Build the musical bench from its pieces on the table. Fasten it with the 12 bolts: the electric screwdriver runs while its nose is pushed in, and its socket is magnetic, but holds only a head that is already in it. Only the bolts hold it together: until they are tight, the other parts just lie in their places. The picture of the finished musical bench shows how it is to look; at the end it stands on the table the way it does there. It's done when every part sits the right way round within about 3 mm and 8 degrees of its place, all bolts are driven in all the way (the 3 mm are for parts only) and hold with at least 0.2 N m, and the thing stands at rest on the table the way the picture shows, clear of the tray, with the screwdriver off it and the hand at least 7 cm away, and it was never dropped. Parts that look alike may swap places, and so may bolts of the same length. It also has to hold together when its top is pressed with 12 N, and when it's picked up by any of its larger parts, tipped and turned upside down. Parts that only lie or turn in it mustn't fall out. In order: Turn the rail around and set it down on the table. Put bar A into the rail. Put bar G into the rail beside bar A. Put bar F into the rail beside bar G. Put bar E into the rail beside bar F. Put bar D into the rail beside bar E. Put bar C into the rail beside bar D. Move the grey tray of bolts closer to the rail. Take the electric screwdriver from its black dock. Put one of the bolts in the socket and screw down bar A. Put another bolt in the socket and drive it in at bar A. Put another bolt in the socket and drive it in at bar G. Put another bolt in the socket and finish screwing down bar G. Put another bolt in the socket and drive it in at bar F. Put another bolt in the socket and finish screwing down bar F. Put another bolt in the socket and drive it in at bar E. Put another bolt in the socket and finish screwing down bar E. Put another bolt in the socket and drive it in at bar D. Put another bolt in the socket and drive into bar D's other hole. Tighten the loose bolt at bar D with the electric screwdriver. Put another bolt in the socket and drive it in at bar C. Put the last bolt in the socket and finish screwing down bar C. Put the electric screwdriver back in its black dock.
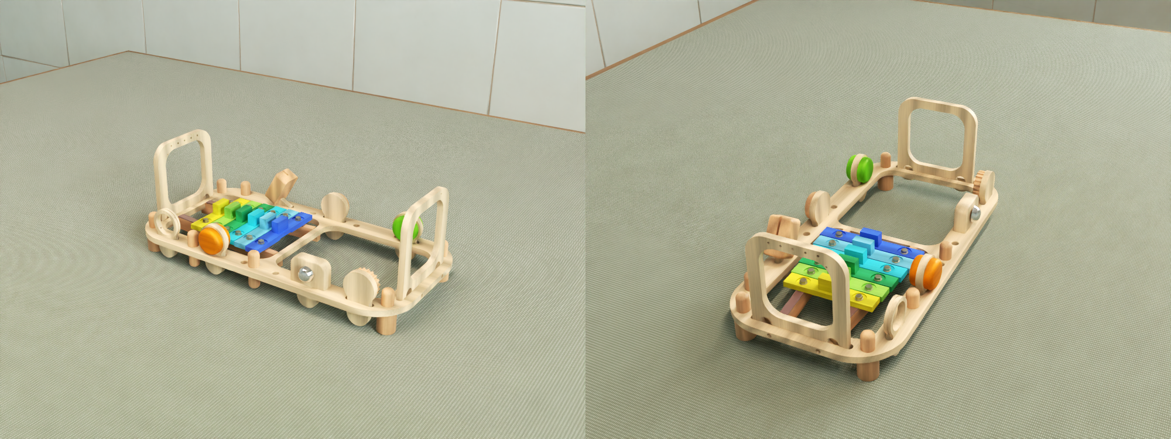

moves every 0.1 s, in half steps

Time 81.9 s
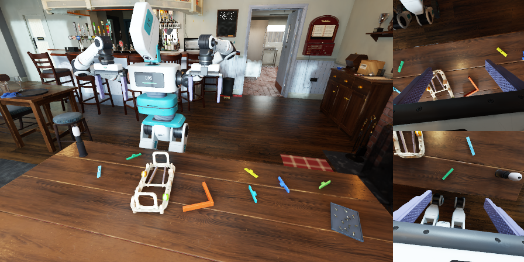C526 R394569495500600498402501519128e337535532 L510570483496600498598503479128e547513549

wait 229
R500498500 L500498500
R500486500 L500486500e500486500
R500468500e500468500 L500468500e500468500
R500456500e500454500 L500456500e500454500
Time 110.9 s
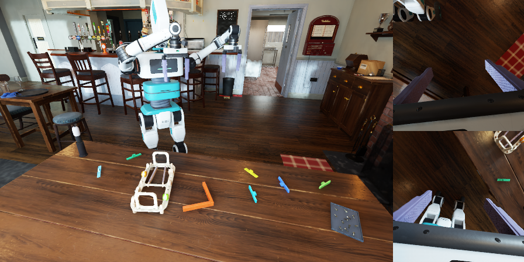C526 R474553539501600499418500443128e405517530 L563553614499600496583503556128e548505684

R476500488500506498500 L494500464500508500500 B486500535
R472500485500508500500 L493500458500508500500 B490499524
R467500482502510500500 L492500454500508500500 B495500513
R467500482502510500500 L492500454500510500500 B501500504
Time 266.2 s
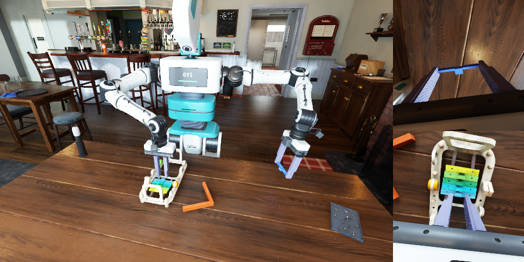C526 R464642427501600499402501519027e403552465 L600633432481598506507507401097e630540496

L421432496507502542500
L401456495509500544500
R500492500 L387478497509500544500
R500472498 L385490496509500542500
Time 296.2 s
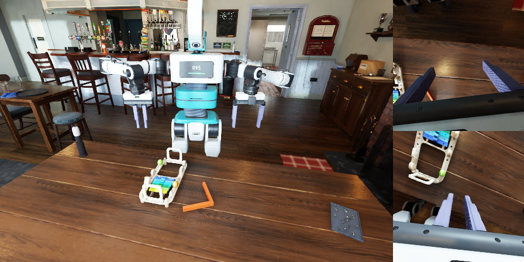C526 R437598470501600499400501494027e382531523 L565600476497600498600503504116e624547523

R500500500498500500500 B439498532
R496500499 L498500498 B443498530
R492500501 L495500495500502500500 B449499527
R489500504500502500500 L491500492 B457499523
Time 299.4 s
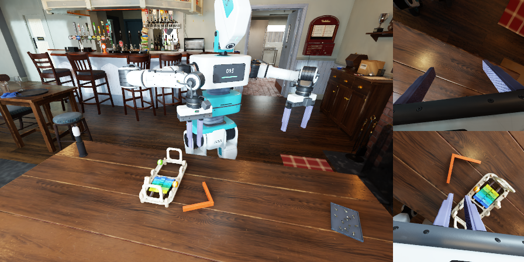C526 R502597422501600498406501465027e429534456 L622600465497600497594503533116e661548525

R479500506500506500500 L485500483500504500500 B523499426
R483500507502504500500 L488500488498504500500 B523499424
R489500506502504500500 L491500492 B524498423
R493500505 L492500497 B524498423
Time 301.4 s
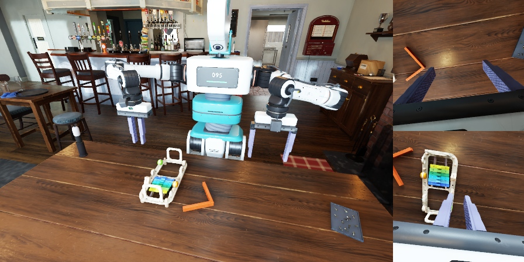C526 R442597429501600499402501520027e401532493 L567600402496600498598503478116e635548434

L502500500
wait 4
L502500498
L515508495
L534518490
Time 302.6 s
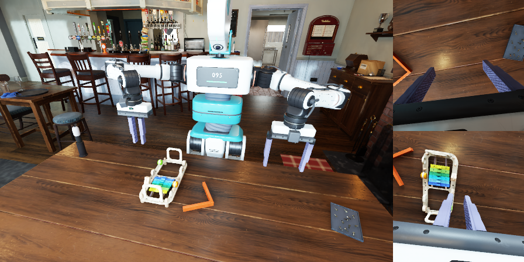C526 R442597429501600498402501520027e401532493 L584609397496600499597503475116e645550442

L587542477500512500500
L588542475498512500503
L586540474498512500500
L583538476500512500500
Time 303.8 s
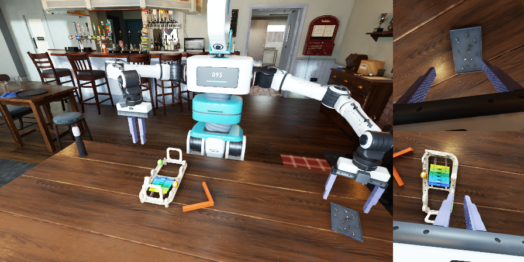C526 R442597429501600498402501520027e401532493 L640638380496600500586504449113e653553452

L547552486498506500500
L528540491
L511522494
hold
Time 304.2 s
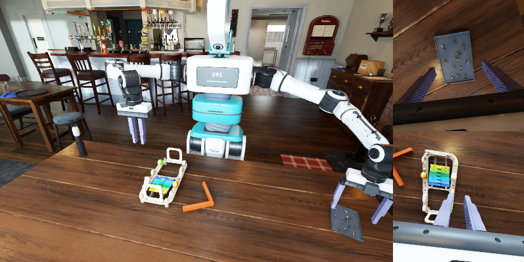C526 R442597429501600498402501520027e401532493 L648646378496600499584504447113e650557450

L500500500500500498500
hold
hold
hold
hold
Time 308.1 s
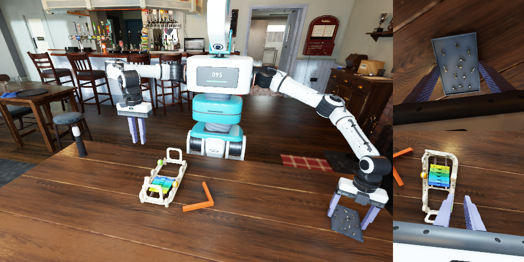C526 R442597429501600498402501520027e401532493 L647659380496600500585503447096e648562450

hold
hold
hold
hold
hold
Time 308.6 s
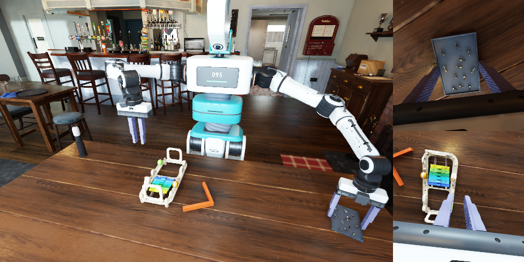C526 R442597429501600498402501520027e401532493 L647659380496600500585503447096e648562450

hold
hold
hold
hold
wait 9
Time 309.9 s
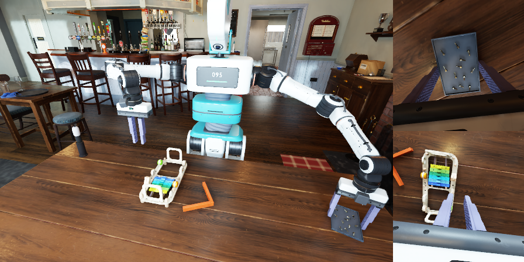C526 R442597429501600498402501520027e401532493 L647659380496600500585503447096e648562450

hold
hold
hold
hold
hold
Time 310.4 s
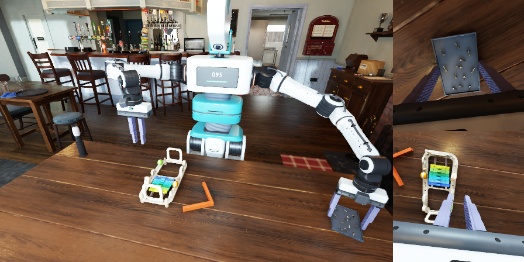C526 R442597429501600498402501520027e401532493 L647659380496600500585503447096e648562450

hold
hold
hold
hold
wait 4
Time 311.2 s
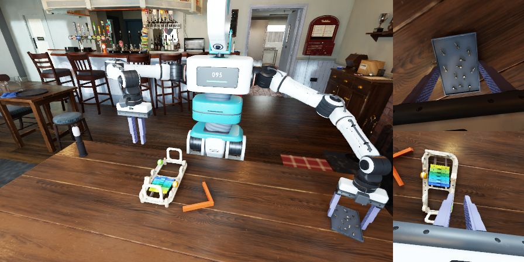C526 R442597429501600498402501520027e401532493 L647659380496600500585503447096e648562450

hold
hold
hold
hold
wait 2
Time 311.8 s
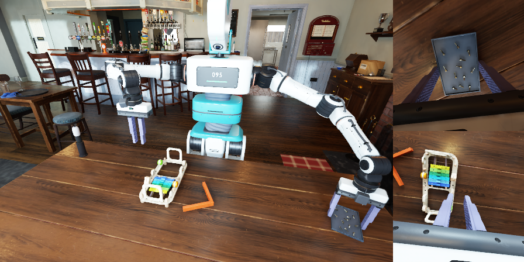C526 R442597429501600498402501520027e401532493 L647659380496600500585503447096e648562450

hold
L500498500
L500490500
L500480500
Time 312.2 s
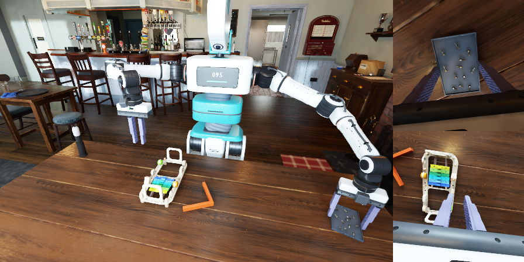C526 R442598429501600499402501520027e401532493 L647659381496600500585503447096e649562450

L498470500
L496466497
L490462500
L477462504
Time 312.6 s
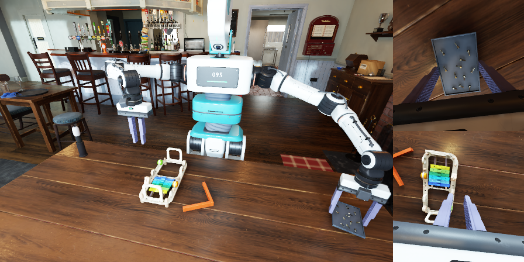C526 R442597429501600499402501520027e401532493 L646653381496600500585503447096e651559451

L456458511500498500500e516476511
L434450517500496500500
L421440523500494500500
L417436524500492502500
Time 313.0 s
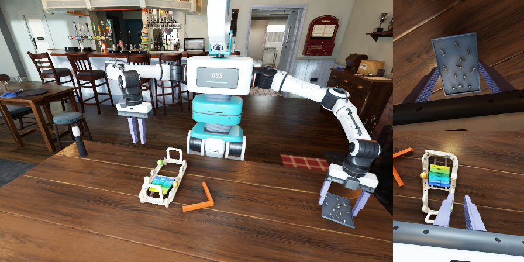C526 R442597429501600499402501520027e401532493 L633643384497600499587502450096e654555454

L415440522500490502500
L415442520500488502500
L413440519502488502500
L415438522502488502500
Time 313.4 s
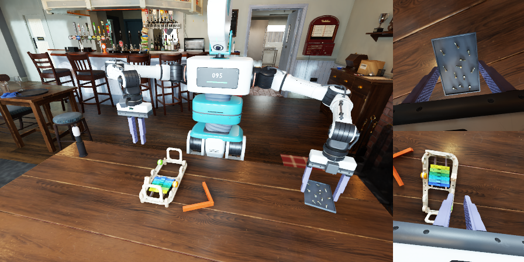C526 R442597429501600499402501520027e401532493 L615631389497600499591503458096e654553454

L415438522500486502500
L417442522500486500500e484490475
L417440522500488500500
L415440522502488502500
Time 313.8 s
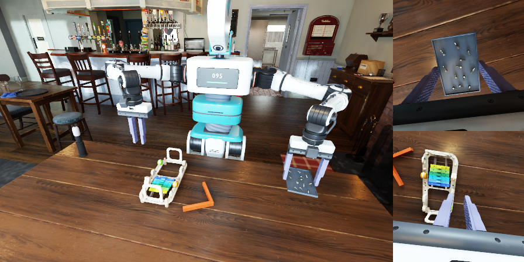C526 R442598429501600499402501520027e401533493 L597619394497600498595502468096e651551448

L413440521500488502500
L415442524500490500500
L417442524500492500500
L421446521500494502500
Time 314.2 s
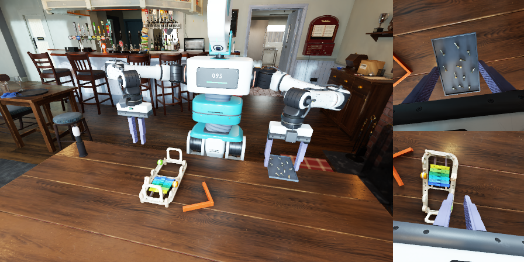C526 R442597429501600499402501520027e401533493 L578607399497600498597502477096e642550439

L436456517500496502500
L457468513
L479482506
hold
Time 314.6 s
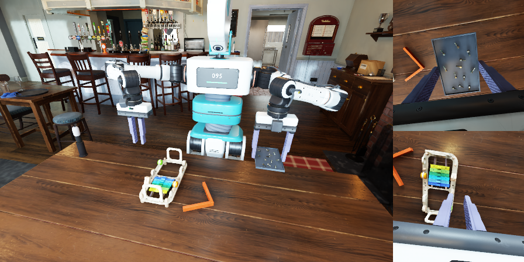C526 R442598429501600499402501520027e401533493 L568600402497600498598503478096e636549434

L500494500
hold
hold
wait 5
R500500500 L502494502 B499500502
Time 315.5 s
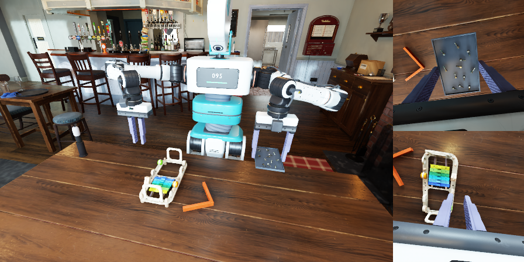C526 R442598429501600499402501520027e401533493 L568600401496600498598503478096e636549434

R505500495500498500500 L506494503500498500500 B497500510
R514498488500496500500 L517494507500494500500 B494500520
R526498480500494500500 L530494511500492500500 B491500531
R530498477500492500500 L536494514500492500500e530490526 B487500541
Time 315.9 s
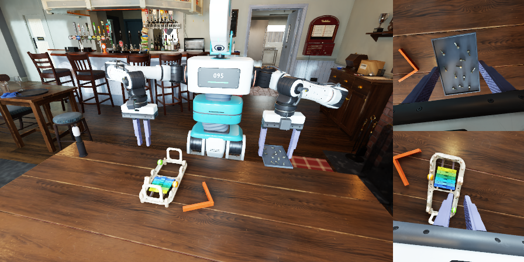C526 R451598423501600499401501512027e406532484 L578600407497600498599503488096e644549445

R532498477500490500500 L536494516500492500500 B484499550
R530500481498492500500 L533494518500492500500 B482499557
R527500484498494500500 L527494519500494500500 B481499563
R527498486498494500500 L522492516500494500500 B479499569
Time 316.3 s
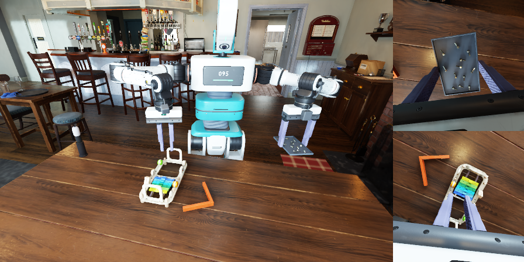C526 R478598414501600499401501488027e420531464 L606600429497600497599503511096e662548480

R524500490498494500500 L520494516502494500500 B478498573
R519500493500494500500 L516494515502496500500 B477498576
R513500496500496500500 L508492512500498498500 B477498577
R506500499 L505494507500498498500 B477498576
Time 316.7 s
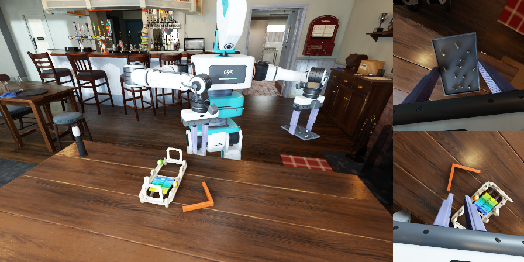C526 R510598413501600500408501461027e442531447 L629600462498600497593503537096e670547525

L500494502 B477499574
R496500501 L496494497 B478499571
R489500502498502500500 L495494493500502500500 B480499566
R482500499498504500500 L490494486500504500500 B482499560
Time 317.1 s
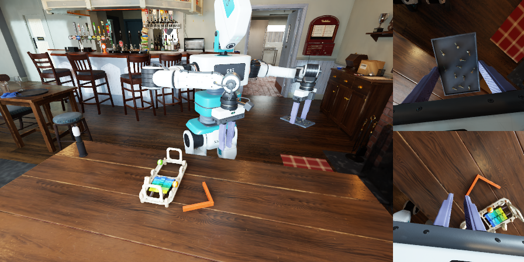C526 R535598421501600499418501442027e462531438 L641601494499600497582503557096e667547565

R476500498500504500500 L487492480500504500500 B484499552
R470500497500506500500 L488492476500506500500 B486499544
R466500496500508498500 L487494471500508500500 B489499535
R464500496500508498500 L485494469500508500500 B493500525
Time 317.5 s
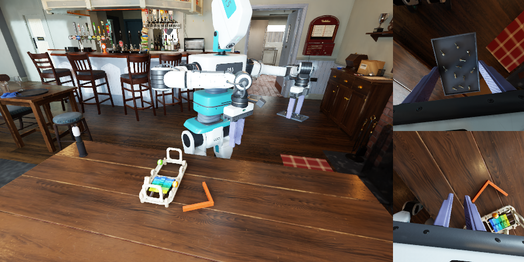C526 R544597427502600499424501435027e469532436 L643600510499600496577503564096e661548583

R462500495500508500500 L486494465500508500500 B496500514
R460500495502508500500 L486494463500508500500 B497500504
R454500494502508500500 L483494460500508498500 B492500491
R450500495500510500500 L479492458498510498500 B481501477
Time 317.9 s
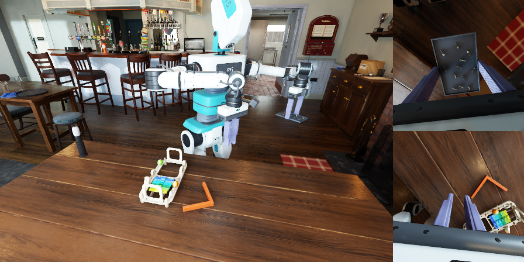C526 R536598428502600500421501439027e461533439 L639601505499600497580503560096e659549578

R445498499500512500500 L475492457498512500500 B468501465
R442496504500512500500 L470490460498512500500 B457502454
R446498505498510500500 L470490462498510500500e491494456 B449502444
R453498504498508500500e461500524 L473492467500508500500 B443503436
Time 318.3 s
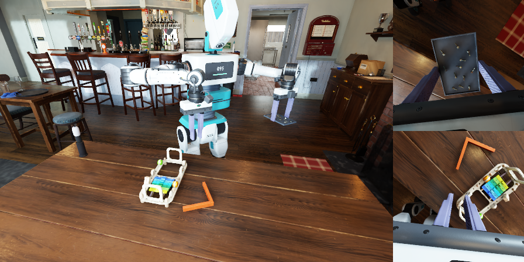C526 R497598444501600499409501458027e425535470 L614601496498600497591503541096e647549564

R461498505500508500500 L476492474500508500500 B439504432
R474498508500506500500 L480492484498506500500 B438504431
R486500508 L491496494 B439504433
R500498502 L500494498 B443504437
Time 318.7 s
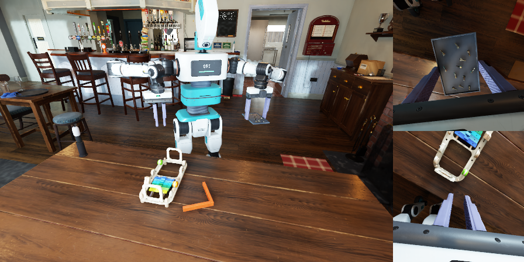C526 R453598478502600498402501482027e391534522 L580600500497600497599503517096e629548557

R511500498 L509494506 B450503443
R520500491502496500500 L518494511500496500500 B458502452
R529500485502492500500 L526496515500494500500 B468501463
R538500480500492502500 L535496518500492500500 B479501476
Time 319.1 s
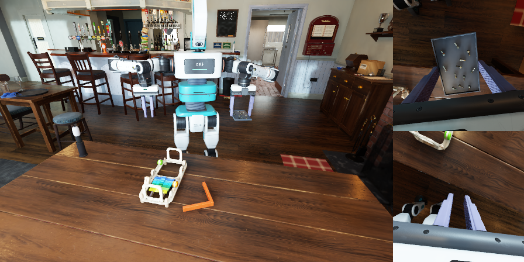C526 R435597505502600499400501494027e379534556 L563600511497600497600503504096e620548561

R543502477500490502500 L541496521500490500500 B491500489
R543502475502490500500 L541498521502490500500 B503500496
R532500481500492500500 L529498517502492500500 B514500494
L509496506 B524499488
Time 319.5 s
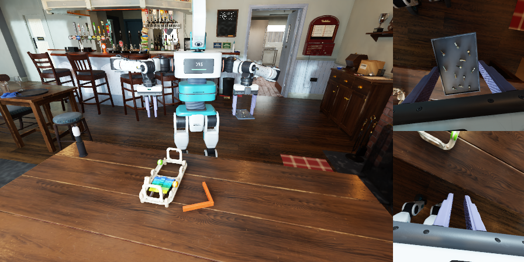C526 R441597502501600499400500490027e383533551 L569600513497600497600503508096e624548565

R494502501500502498500 L491494494500502500500 B534499482
R483502507500504498500 L484494489500504500500 B543499477
R484502507500504500500 L486494487500504500500 B550499473
R488500508500504500500 L488494490500504500500 B556498470
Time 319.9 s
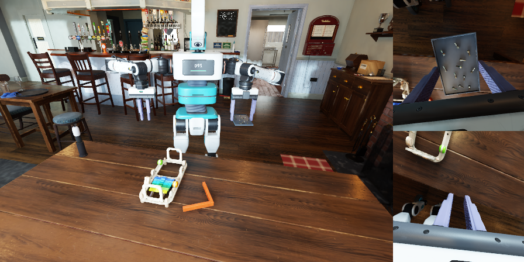C526 R432597490501600498400501499027e378533543 L561600489497600497600503499096e620548536

R488500508 L489494494 B561498468
R491502507502502500500 L489496496500502500500 B563498467
R493500505502502500500 L492496497 B564498466
B563498467
